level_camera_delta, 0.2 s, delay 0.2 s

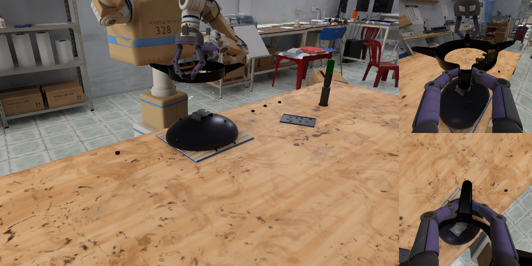R -41 254 966, -7 93 -36, -98 0 19, 14, tips 0 -16 144, 0 15 145. L 19 258 1214, -18 20 -96, -98 0 19, 15, tips 0 16 145, 0 -16 145. Base. Camera 542, 0 43 90, 100 0 0

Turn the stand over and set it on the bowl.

R514536504505497500486t500523488i500466481 L510535504501498501485t500476488i500536479 B500500500
